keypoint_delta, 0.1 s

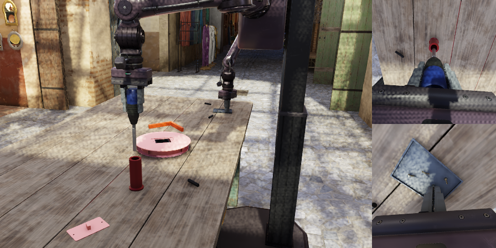R 252 497 1900, 1 100 0, 81 0 59, 2. L -157 245 946, 0 100 0, -96 0 26, 37. Base. Camera 1273, 0 30 96, 100 -1 0

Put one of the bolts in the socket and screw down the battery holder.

R500498500496500498504500503 L500499500536500490465500510 B500500500
